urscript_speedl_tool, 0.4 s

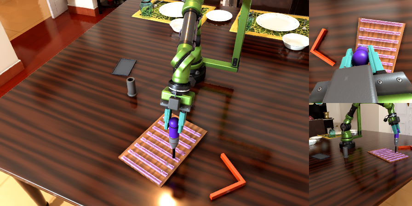R 35 630 571, -13 94 -32, -93 -1 36, 35. Camera 819, -3 68 74, 100 4 0

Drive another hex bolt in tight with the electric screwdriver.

speedl(in_tool([0.000, 0.000, -0.001, 0.00, 0.00, 0.00]), a=5)
rq_move(255)
